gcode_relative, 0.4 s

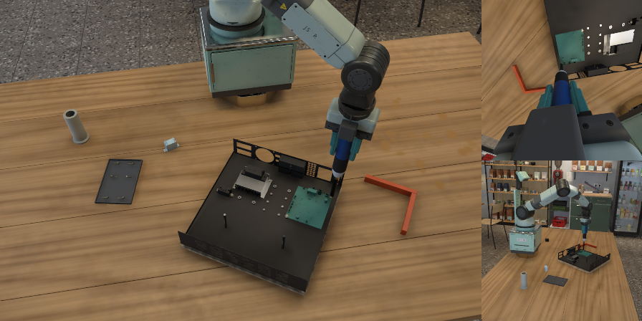R 482 137 201, -1 0 -100, -53 -85 1, 33. Camera 1050 -164 892, -64 8 -76, 15 99 -2

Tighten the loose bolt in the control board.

G91 G1 X-1.1 Y-0.8 Z-2.1 A0.0 B0.0 C0.0 S0.6
